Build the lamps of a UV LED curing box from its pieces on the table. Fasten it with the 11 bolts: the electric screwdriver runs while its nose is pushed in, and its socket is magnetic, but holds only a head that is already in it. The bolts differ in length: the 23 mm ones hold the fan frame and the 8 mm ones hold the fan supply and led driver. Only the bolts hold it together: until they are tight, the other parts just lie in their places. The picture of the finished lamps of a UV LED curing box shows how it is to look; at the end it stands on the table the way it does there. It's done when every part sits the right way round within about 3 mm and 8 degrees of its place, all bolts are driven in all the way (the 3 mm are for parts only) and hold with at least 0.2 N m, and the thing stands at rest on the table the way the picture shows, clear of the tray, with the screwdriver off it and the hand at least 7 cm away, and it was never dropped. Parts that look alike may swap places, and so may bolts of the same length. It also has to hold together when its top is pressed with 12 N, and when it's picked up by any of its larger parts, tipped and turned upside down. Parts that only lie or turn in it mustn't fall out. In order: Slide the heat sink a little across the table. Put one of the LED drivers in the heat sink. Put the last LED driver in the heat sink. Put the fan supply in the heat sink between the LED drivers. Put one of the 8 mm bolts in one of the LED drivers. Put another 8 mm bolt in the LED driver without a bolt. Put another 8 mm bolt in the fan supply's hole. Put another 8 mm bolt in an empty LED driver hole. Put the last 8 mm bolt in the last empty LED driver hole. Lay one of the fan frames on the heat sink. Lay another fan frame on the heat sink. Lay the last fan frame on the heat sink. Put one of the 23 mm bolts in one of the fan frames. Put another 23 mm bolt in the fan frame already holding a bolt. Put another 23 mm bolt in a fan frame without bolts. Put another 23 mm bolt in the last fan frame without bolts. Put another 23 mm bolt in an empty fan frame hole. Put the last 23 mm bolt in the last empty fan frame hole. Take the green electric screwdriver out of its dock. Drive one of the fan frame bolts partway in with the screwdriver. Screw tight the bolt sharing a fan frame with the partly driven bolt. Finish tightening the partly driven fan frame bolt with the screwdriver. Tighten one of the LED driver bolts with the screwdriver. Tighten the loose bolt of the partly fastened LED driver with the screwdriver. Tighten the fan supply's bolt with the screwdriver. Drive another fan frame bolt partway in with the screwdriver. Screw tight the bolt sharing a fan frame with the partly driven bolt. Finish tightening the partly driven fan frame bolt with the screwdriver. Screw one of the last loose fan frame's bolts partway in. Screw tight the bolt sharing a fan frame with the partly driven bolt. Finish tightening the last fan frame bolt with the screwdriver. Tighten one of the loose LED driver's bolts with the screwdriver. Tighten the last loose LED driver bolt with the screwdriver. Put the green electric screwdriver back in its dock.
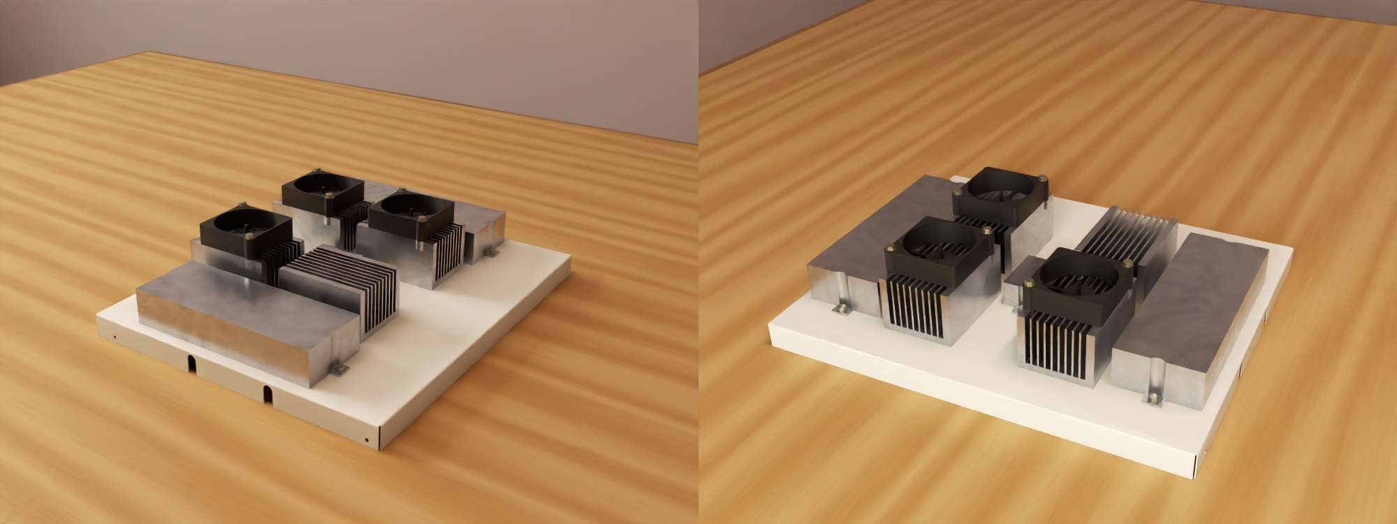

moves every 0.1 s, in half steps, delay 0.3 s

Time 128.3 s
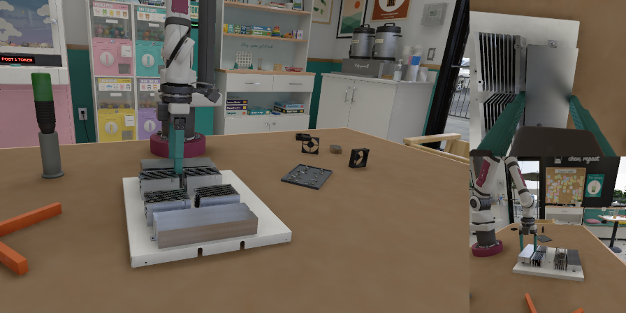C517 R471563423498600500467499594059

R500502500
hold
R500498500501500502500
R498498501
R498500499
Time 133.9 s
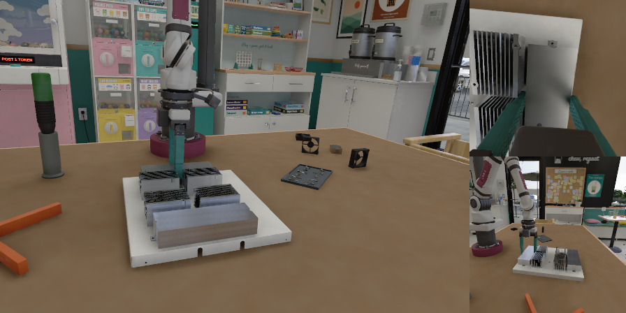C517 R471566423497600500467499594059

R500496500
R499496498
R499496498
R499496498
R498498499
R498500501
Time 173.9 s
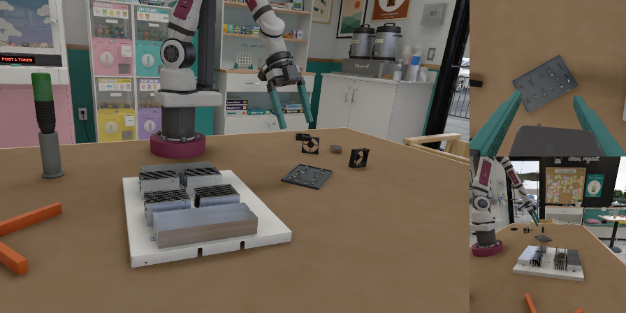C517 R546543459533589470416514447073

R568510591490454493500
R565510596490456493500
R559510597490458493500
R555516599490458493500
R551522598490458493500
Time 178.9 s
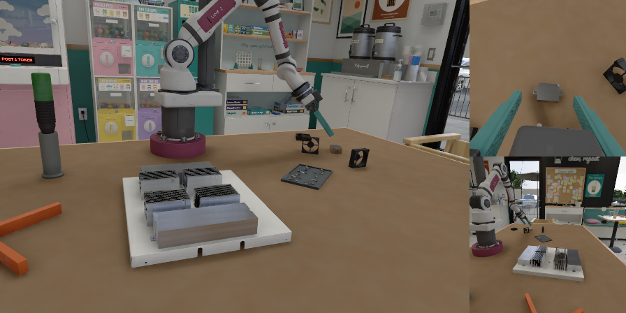C517 R583559513564577492486501401073

R522544496
R522546498
R520538498
R516526498
R512518499
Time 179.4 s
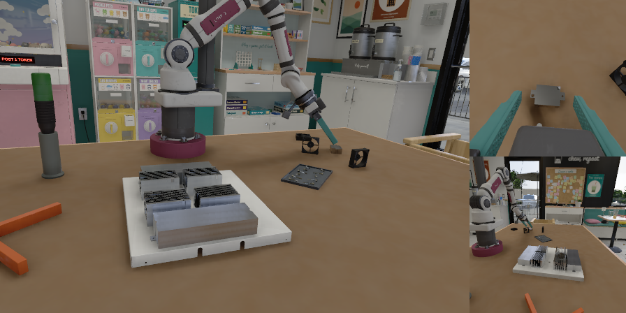C517 R588567512563577492487500401073

R506512500
R504506501
R504504499
R502504499
R500504500
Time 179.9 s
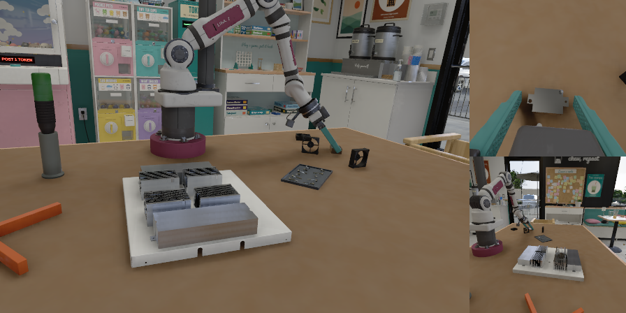C517 R590572512564577492487501401073

hold
hold
R500500500500500500460
R500500500500500500460
R500500500500500500460
R500498500500500500460
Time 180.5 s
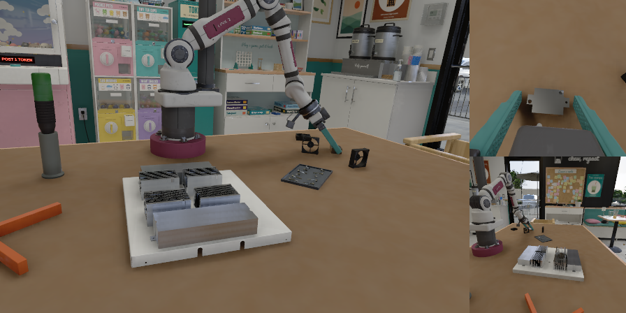C517 R591573512564577492487501401073

R500498500500500500460
R500500500500500500490
R500500500500500500490
R500500500500500500490
hold
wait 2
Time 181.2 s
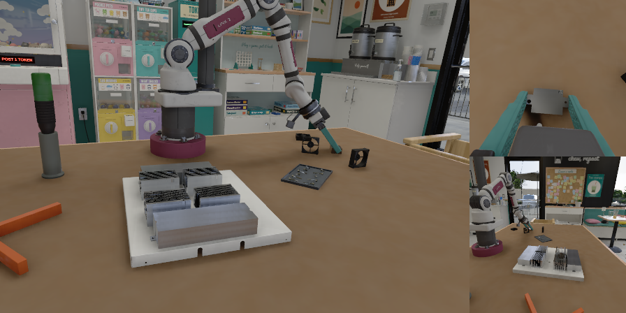C517 R591573512564577492487501401056

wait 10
R500494500
R499478498
R495464497497500503500
R486452494493498506500
R477450492490496509500
R471456492487496514500
R471464492485496515500
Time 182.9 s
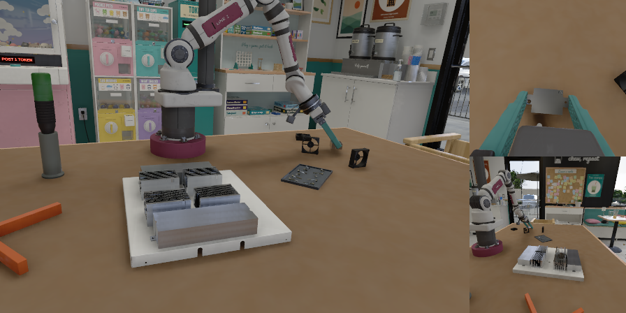C517 R589566511562578491488498401056

R470470490488494516500
R471474487488494516500
R472476489488494516500
R470476490486494516500
R466476489485492521500
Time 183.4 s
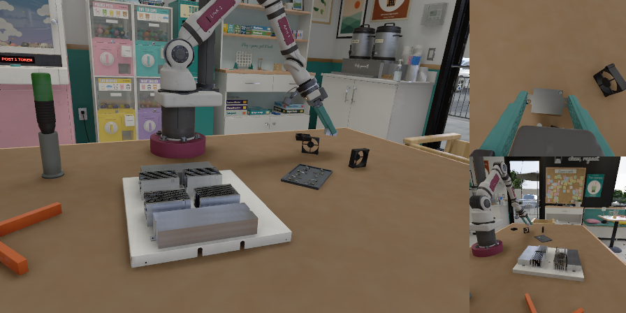C517 R583557509554583486493488401056

R461474486482490526500
R454474486480488531500
R446476484476486538500
R441478482474482547500
R436482481474480553500
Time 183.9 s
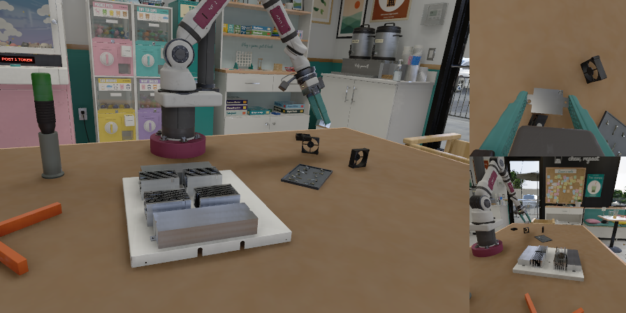C517 R574550506541589478504474403056

R439488482475480557500
R445496482476478561500
R449508483478478562500
R453520482482478561500
R460534482485480563500
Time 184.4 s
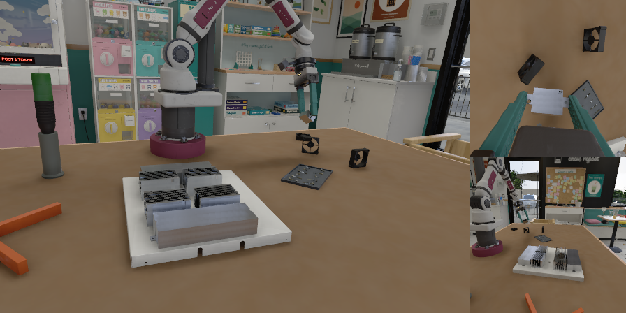C517 R559544502506592462534462414056

R468544484488482562500
R475554486492484559500
R484558488494486552500
R491562492497488540500
R496560495500492529500
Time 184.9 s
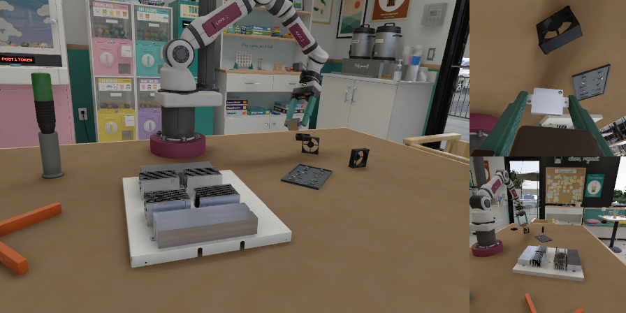C517 R550552497466578448565480427056

R499552496501496518500
R501542498500498508500
R502530499
R502520501
R502512501
